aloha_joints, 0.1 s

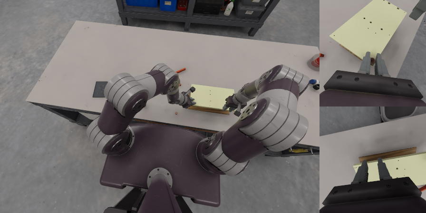R joints 29 24 66 66 1 25 -30, 383 -368 152, -1 1 -100, 0 100 1, 30. L joints -35 45 60 64 144 35 9, 415 -153 119, 32 -64 -70, -90 -45 0, 18. Torso joints 832. Base. Camera 1 7 924, 39 6 -92, 16 -99 0
[-0.616, 0.779, 1.049, 1.110, 2.521, 0.615, 0.162, 0.19, 0.513, 0.413, 1.151, 1.145, 0.010, 0.429, -0.526, 0.32, 0.832, 0.000, 0.000, 0.000]

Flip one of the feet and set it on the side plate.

[-0.616, 0.778, 1.048, 1.111, 2.521, 0.613, 0.164, 0.35, 0.515, 0.412, 1.151, 1.145, 0.016, 0.429, -0.533, 0.32, 0.832, 0.000, 0.000, 0.000]
